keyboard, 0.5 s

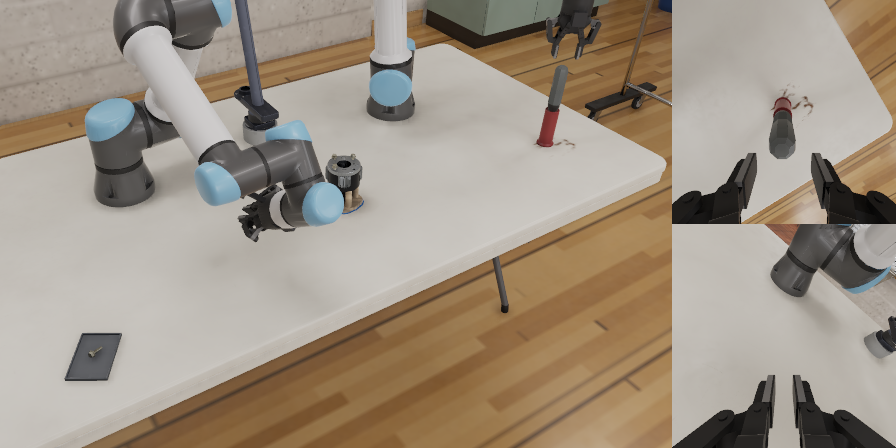R -174 851 1131, -58 54 61, 39 -47 79, 16. L 616 703 1666, 0 100 -1, 100 0 -9, 50. Camera 985, 1 61 79, 100 -1 0

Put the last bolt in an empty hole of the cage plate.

R> a83 f15 s87 k3 q20 l18
